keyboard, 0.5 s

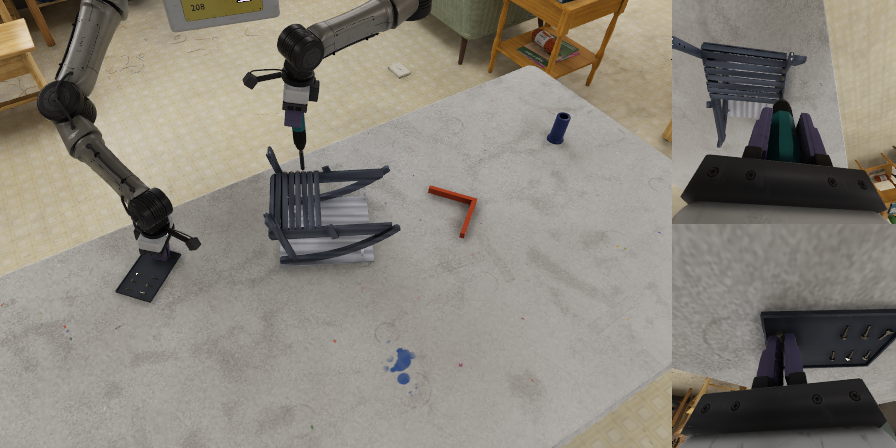R -461 1047 780, -15 99 1, -14 -1 -99, 7. L -111 754 944, -16 99 1, 1 -1 100, 30. Base. Camera 1064, -2 77 64, 100 2 0

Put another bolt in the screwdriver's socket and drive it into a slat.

R> x3 L> d1 r4 x30
